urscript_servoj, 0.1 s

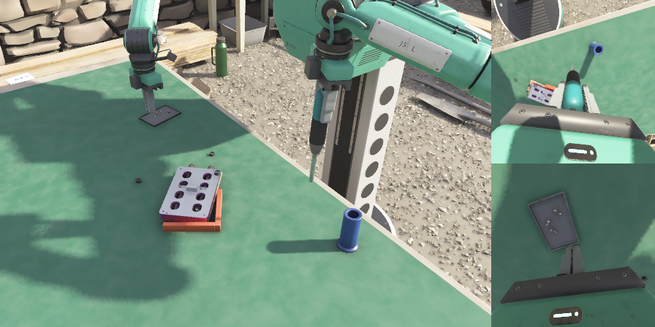R joints 90 60 -112 114 -98 67 -132, 500 -299 822, 0 6 -100, -13 99 6, 2. L joints 88 74 -66 135 103 -103 38, 389 318 1064, 4 -2 -100, 41 91 0, 33. Torso joints 607. Base. Camera 975 887 1527, -46 -66 -59, -82 57 0
servoj([1.5724, 1.0496, -1.9537, 1.9957, -1.7032, 1.1733, -2.3040]) # right
rq_move(251) # right
servoj([1.5328, 1.2964, -1.1597, 2.3599, 1.7961, -1.7949, 0.6647]) # left
rq_move(178) # left
set_torso([0.607])
set_base([0.000, 0.000, 0.0000])

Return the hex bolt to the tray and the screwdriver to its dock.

servoj([1.5984, 1.0244, -2.0135, 1.9918, -1.7411, 1.1789, -2.3390]) # right
rq_move(255) # right
servoj([1.5561, 1.4494, -1.1529, 2.3286, 1.8265, -1.8116, 0.4381]) # left
rq_move(255) # left
set_torso([0.595])
set_base([0.000, 0.000, 0.0001])
